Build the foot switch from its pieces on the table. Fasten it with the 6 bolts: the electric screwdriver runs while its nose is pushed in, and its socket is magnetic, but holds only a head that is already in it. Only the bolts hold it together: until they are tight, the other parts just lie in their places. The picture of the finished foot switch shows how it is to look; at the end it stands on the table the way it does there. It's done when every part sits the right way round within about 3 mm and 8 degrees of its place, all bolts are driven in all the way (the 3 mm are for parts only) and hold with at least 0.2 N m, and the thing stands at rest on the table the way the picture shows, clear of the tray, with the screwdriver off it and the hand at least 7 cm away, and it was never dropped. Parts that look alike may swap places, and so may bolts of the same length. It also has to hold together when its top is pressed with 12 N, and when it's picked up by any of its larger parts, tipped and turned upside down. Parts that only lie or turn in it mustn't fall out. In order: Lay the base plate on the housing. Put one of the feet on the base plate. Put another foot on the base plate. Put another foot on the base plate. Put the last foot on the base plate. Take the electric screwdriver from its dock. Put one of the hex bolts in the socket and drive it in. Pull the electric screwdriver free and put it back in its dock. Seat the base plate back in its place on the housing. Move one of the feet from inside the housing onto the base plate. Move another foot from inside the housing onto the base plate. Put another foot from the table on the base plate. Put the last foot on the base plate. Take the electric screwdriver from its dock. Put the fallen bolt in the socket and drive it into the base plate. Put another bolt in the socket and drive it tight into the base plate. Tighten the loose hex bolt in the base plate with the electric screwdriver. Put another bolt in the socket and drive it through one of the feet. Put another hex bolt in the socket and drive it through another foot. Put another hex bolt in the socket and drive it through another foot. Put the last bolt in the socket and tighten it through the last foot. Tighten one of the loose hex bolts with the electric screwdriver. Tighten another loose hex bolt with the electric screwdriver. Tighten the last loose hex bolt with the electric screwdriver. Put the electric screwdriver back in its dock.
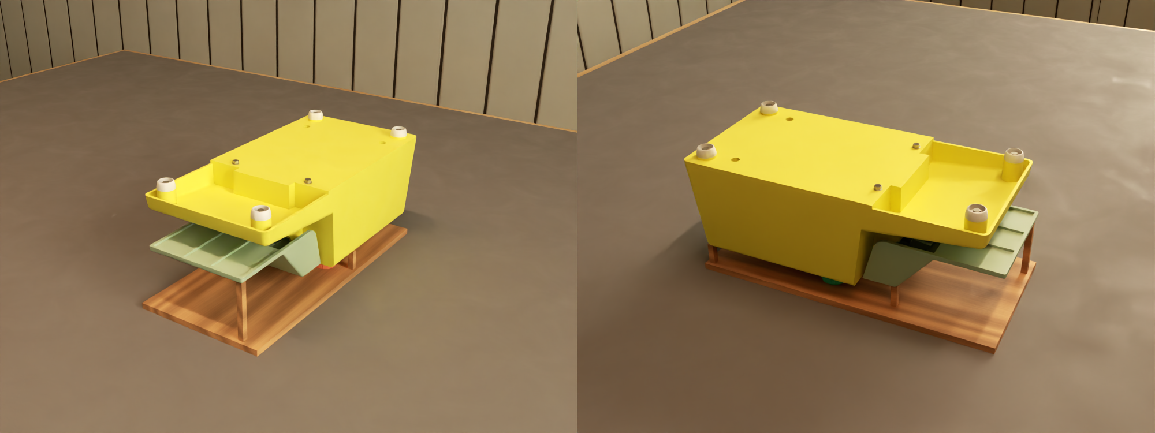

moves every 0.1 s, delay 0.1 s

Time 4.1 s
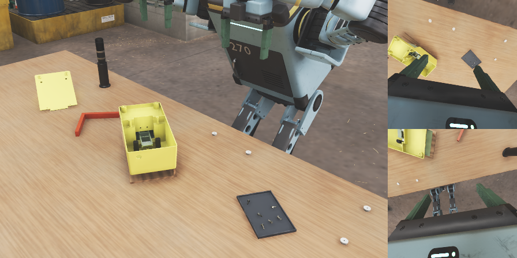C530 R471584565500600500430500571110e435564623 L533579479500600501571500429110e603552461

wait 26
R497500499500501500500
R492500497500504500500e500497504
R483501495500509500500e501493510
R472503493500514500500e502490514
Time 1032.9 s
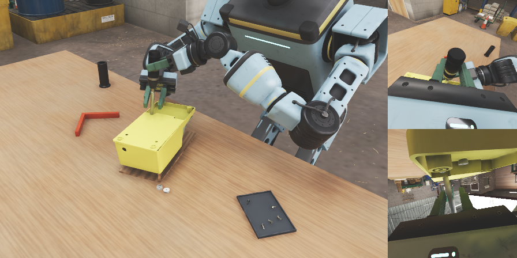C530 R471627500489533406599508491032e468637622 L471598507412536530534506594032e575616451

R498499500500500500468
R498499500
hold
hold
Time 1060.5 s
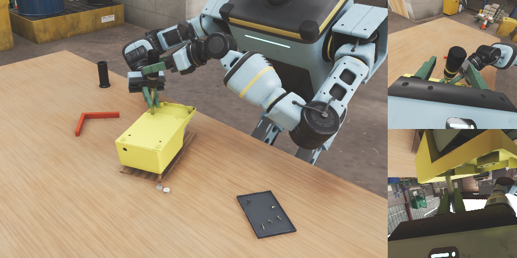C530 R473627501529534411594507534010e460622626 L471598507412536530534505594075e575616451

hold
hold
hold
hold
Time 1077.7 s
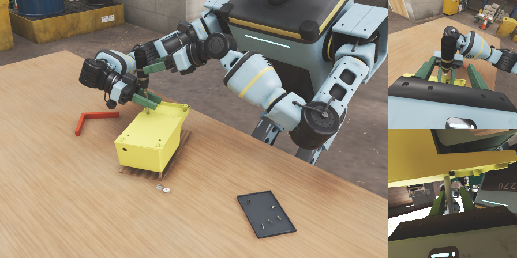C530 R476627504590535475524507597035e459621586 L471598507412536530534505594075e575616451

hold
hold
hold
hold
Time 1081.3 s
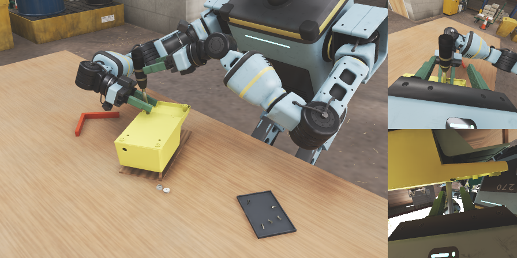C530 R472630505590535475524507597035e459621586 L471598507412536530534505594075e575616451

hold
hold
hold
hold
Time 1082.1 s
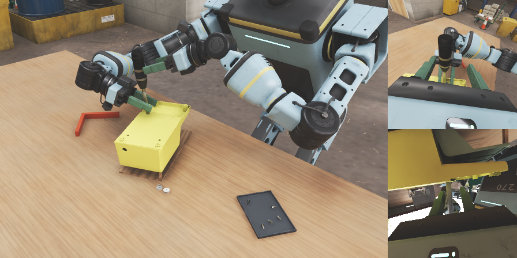C530 R472630505590535475524507597035e459621586 L471598507412536530534505594075e575616451

hold
hold
hold
hold
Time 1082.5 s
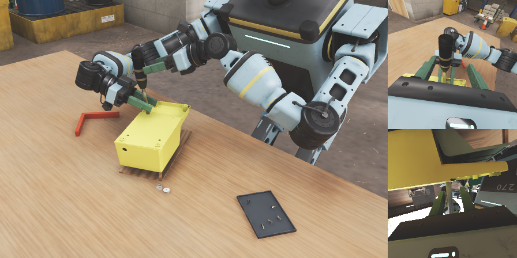C530 R472630505590535475524507597035e459621586 L471598507412536530534505594075e575616451

hold
hold
hold
hold
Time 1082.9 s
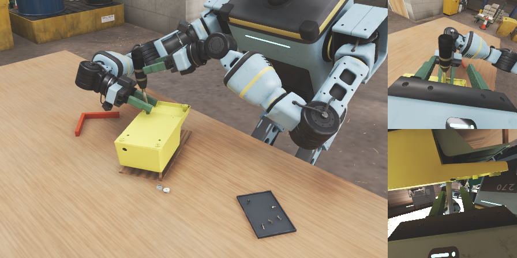C530 R472630505590535475524507597035e459621586 L471598507412536530534505594075e575616451

hold
hold
hold
hold
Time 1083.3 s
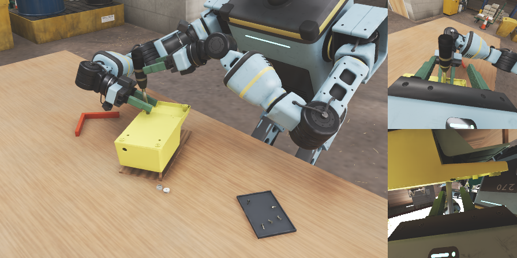C530 R472630505590535475524507597035e459621586 L471598507412536530534505594075e575616451

hold
hold
hold
hold
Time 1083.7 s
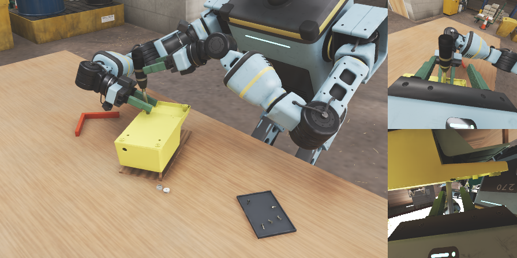C530 R472630505590535475524507597035e459621586 L471598507412536530534505594075e575616451

hold
hold
hold
hold
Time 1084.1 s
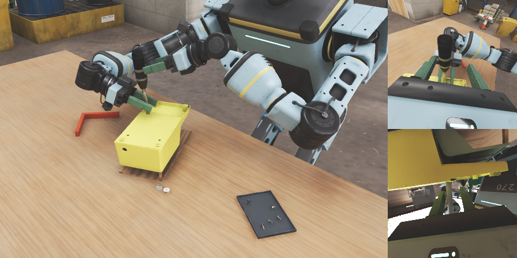C530 R472630505590535475524507597035e459621586 L471598507412536530534505594075e575616451

hold
hold
hold
hold
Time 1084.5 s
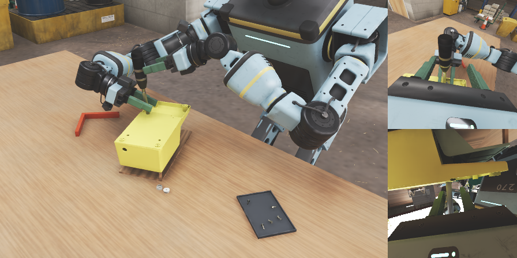C530 R472630505590535475524507597035e459621586 L471598507412536530534505594075e575616451

hold
hold
hold
hold
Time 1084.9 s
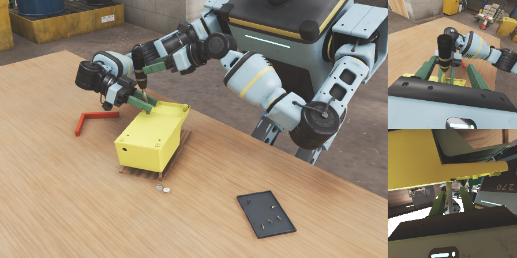C530 R472630505590535475524507597035e459621586 L471598507412536530534505594075e575616451

hold
hold
hold
hold
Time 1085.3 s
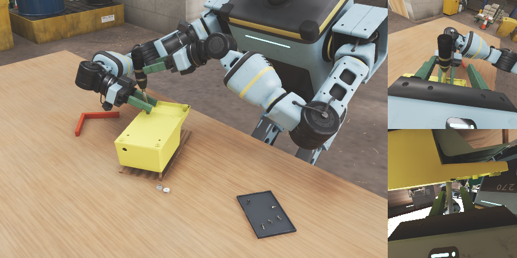C530 R472630505590535475524507597035e459621586 L471598507412536530534505594075e575616451

hold
hold
hold
hold
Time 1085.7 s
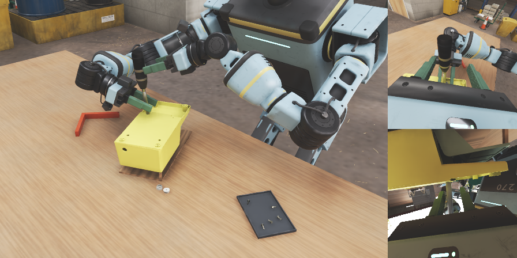C530 R472630505590535475524507597035e459621586 L471598507412536530534505594075e575616451

hold
hold
hold
hold
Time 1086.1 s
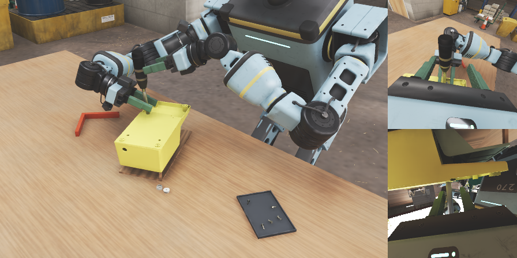C530 R472630505590535475524507597035e459621586 L471598507412536530534505594075e575616451

hold
hold
hold
hold
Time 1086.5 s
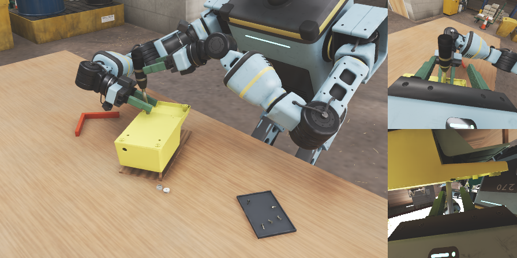C530 R472630505590535475524507597035e459621586 L471598507412536530534505594075e575616451

hold
hold
hold
hold
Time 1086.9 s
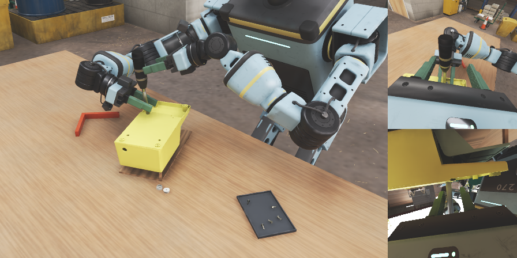C530 R472630505590535475524507597035e459621586 L471598507412536530534505594075e575616451

hold
hold
hold
hold
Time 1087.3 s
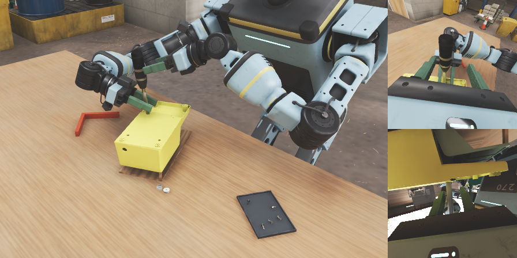C530 R472630505590535475524507597035e459621586 L471598507412536530534505594075e575616451

hold
hold
hold
hold
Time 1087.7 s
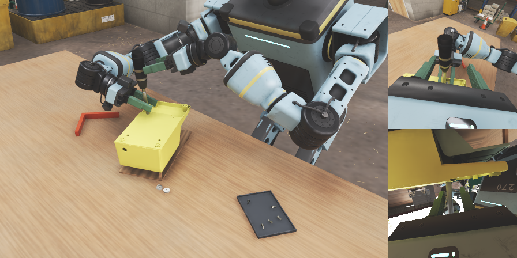C530 R472630505590535475524507597035e459621586 L471598507412536530534505594075e575616451

hold
hold
hold
hold
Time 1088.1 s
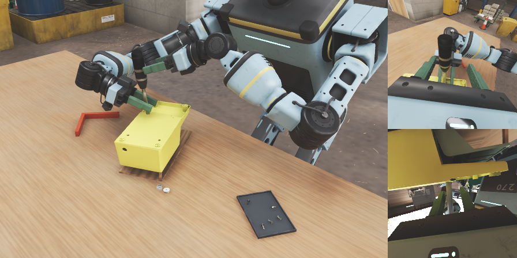C530 R472630505590535475524507597035e459621586 L471598507412536530534505594075e575616451

hold
hold
hold
hold
